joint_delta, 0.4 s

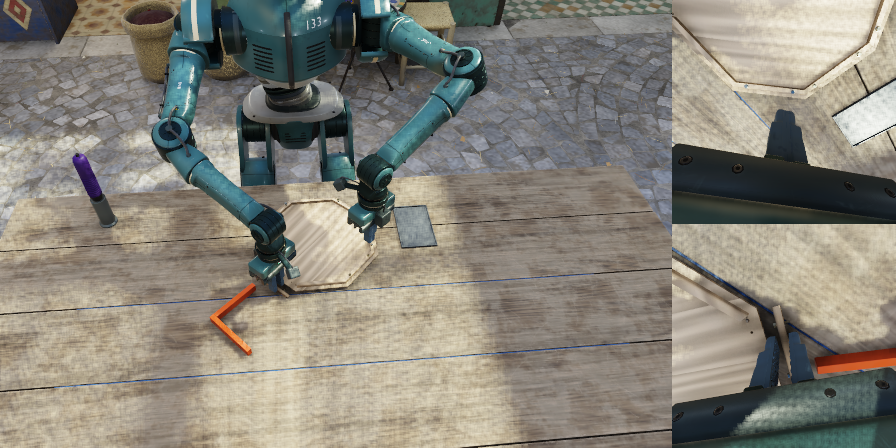R joints 70 12 -91 58 -104 76 1, 547 -69 25, 0 0 -100, 73 -68 0, 14. L joints 97 32 -118 91 -84 66 -85, 491 162 112, 0 0 -100, -64 77 0, 0. Torso joints 402. Base. Camera 1291 6 1064, -66 6 -75, 9 100 0

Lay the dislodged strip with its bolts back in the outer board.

R490493497485496489494500 B500500500
